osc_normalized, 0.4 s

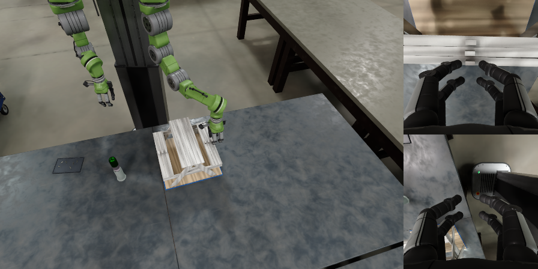R 236 -106 983, 0 2 -100, -100 -3 0, 32, tips 19 -24 147, 18 24 147, -18 24 147, -18 -24 146. L 416 483 884, 0 1 -100, -96 -28 0, 30, tips 18 22 147, 18 -24 146, -18 -19 146, -18 20 146. Base. Camera 1208 404 1909, -62 1 -78, 0 100 0

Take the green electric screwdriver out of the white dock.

[0.000, 0.000, 0.000, 0.000, 0.000, 0.000, 0.49, 0.000, 0.000, 0.000, 0.000, 0.000, 0.000, 0.000, 0.000, 0.000, 0.000, 0.000, 0.000, 0.004, -0.004, 0.065, 0.000, 0.000, 0.000, 0.49, 0.000, 0.015, 0.000, 0.000, -0.010, 0.007, 0.000, -0.020, -0.003, 0.000, 0.014, -0.003, 0.000, 0.000, 0.000]
